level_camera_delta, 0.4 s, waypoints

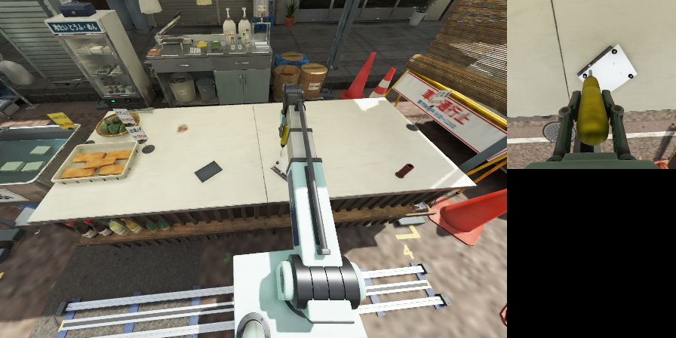R 169 600 696, 2 100 1, 100 -2 9, 35. Base. Head -5 52. Camera 852, 0 79 61, 100 0 0

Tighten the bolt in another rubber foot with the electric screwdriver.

R477518481501500499465 B500500500
